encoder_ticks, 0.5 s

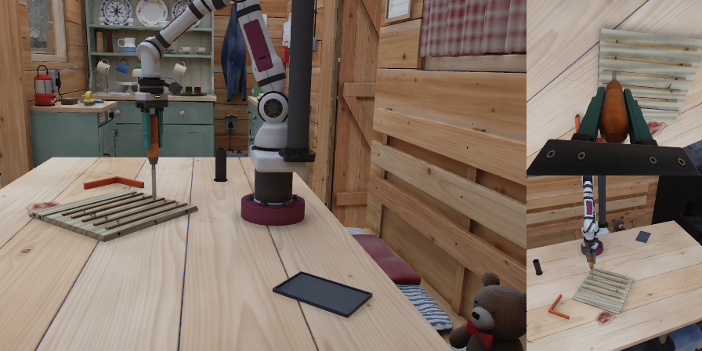R joints 17 13 116 -16 59 9, 318 -94 939, 0 0 -100, 66 75 0, 30. Camera 188 1221 1149, -13 -97 -22, -99 12 2
2237,2193,3373,1868,2723,2148,30

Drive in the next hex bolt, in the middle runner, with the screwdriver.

2237,2197,3375,1870,2716,2149,0
